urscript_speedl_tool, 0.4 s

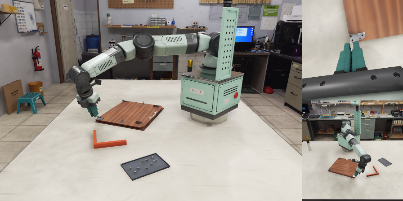R -275 432 1042, 14 92 36, 93 0 -36, 6. Camera 487, 0 33 94, 100 -1 0

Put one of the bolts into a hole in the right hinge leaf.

speedl(in_tool([-0.001, 0.001, 0.035, 0.00, 0.00, 0.00]), a=5)
rq_move(235)
